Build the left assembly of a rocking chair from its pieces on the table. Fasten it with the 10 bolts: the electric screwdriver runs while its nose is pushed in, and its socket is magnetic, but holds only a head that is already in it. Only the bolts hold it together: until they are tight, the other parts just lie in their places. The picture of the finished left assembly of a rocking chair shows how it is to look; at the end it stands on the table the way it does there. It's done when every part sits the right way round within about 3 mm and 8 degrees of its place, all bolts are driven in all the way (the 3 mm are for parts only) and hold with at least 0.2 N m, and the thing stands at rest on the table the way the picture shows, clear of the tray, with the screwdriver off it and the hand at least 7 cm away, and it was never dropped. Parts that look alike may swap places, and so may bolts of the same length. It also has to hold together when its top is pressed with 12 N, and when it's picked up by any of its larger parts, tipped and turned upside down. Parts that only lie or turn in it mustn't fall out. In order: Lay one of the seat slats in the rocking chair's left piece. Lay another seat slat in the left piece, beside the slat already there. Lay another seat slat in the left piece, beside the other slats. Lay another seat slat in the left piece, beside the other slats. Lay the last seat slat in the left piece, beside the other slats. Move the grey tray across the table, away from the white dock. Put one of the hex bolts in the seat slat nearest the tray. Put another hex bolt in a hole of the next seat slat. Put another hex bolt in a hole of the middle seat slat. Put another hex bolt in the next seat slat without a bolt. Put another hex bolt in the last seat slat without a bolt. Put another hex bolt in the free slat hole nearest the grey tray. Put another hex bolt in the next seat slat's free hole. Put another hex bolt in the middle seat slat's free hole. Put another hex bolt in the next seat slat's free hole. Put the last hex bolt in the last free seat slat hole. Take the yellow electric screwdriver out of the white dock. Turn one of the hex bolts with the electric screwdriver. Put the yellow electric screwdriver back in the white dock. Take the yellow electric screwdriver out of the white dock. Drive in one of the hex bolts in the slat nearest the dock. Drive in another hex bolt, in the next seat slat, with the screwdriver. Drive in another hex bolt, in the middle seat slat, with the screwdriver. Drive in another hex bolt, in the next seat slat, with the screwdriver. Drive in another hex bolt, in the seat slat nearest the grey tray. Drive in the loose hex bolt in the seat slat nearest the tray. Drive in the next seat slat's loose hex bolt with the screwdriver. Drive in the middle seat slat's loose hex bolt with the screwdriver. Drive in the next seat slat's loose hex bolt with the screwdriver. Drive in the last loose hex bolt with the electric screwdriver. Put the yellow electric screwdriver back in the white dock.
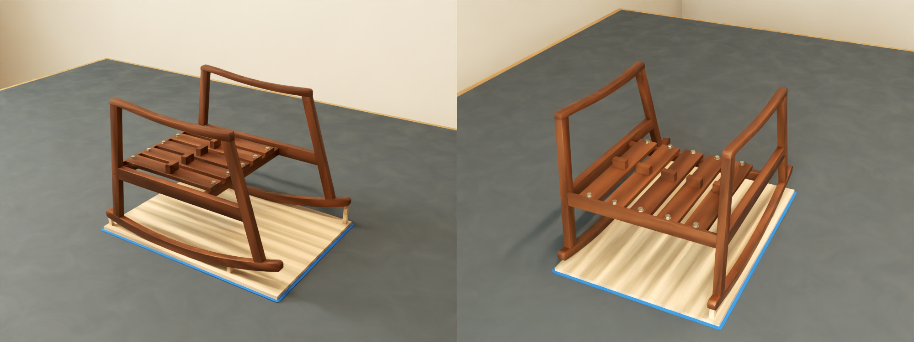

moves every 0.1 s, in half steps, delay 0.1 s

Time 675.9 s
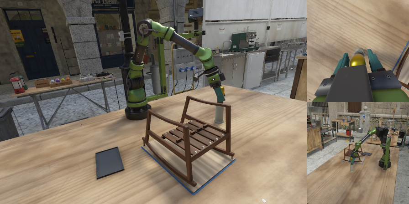C520 R582570433535593486461501408057e495480454

R486460506
R483450507
R481448506
R482452509
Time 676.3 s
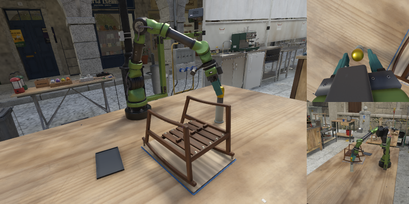C520 R578560434535593486461501408057e489476459

R486460509
R491472504
R496486503
hold
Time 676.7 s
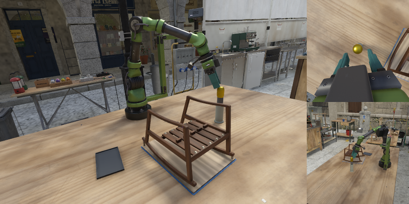C520 R576554436535593486461501408057e485474463

hold
hold
hold
hold
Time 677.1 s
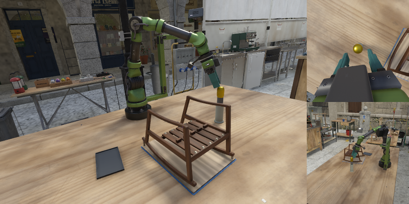C520 R576554436535593486461501408057e485475463

hold
hold
hold
hold
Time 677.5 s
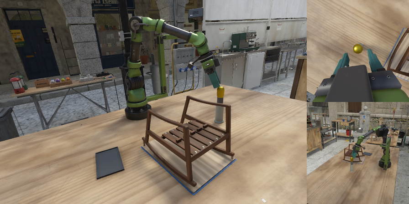C520 R576554436535593486461501408057e485475463

done
